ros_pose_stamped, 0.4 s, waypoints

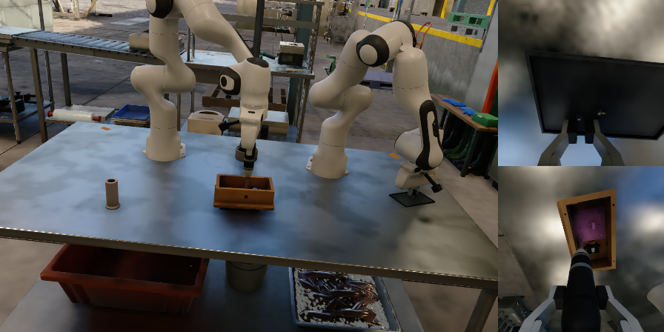R 445 25 983, 0 1 -100, -100 8 0, 34. L 207 684 776, -4 -1 -100, 52 -86 -1, 9. Camera 1668 50 1460, -91 -2 -40, -6 99 9
right_pose: {position: {x: 0.4452, y: 0.0249, z: 0.9830}, orientation: {x: -0.679, y: 0.734, z: 0.004, w: 0.002}}
right_gripper: {position: 0.0338}
left_pose: {position: {x: 0.2071, y: 0.6841, z: 0.7756}, orientation: {x: 0.963, y: 0.268, z: -0.019, w: 0.001}}
left_gripper: {position: 0.0085}

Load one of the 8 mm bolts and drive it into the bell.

right_pose: {position: {x: 0.4453, y: 0.0249, z: 0.9841}, orientation: {x: -0.679, y: 0.734, z: 0.003, w: 0.002}}
right_gripper: {position: 0.0244}
left_pose: {position: {x: 0.2064, y: 0.6848, z: 0.7755}, orientation: {x: 0.963, y: 0.269, z: -0.019, w: 0.000}}
left_gripper: {position: 0.0002}
